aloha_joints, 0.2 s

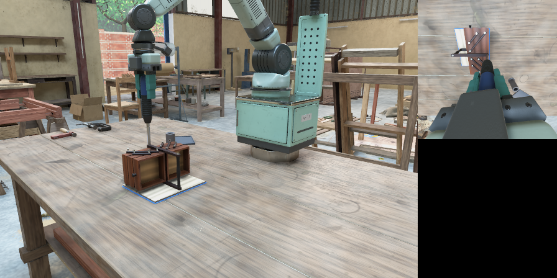R joints 5 34 -12 93 8 54 -31, 500 -148 280, 0 0 -100, 19 -98 0, 31. Camera 1030 668 389, -68 -69 -26, -71 70 -1
[0.082, 0.586, -0.214, 1.632, 0.144, 0.943, -0.545, 0.33]

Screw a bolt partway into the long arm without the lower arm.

[0.082, 0.581, -0.215, 1.628, 0.143, 0.952, -0.544, 0.00]
